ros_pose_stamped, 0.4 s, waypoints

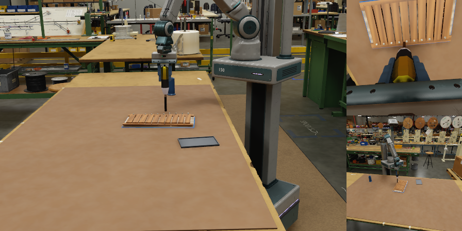R 478 -171 190, 0 0 -100, 58 -81 0, 33. Base. Camera 1823 1027 547, -73 -62 -28, -65 76 -2
pose: {position: {x: 0.4784, y: -0.1713, z: 0.1899}, orientation: {x: 0.952, y: 0.305, z: 0.002, w: 0.001}}
gripper: {position: 0.0334}
base: {forward: 0.0000, left: 0.0000, turn_left: 0.000}

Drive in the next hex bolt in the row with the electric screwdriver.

pose: {position: {x: 0.4688, y: -0.1580, z: 0.1819}, orientation: {x: 0.952, y: 0.306, z: 0.001, w: 0.001}}
gripper: {position: 0.0233}
